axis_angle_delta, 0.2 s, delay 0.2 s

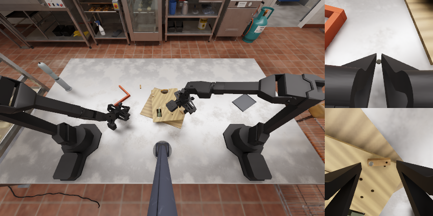R 232 -122 828, 0 0 -100, -86 -52 0, 46. L 267 227 784, 64 -37 -67, -50 -87 0, 6. Head 0 60. Camera -93 0 1412, 50 0 -87, 0 -100 0

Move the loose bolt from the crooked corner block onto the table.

right rotation: 0.75 -0.45 0.49 0.1
left position: 0.0 0.0 0.0; rotation: 0.62 -0.76 -0.20 0.1; gripper: 2.1
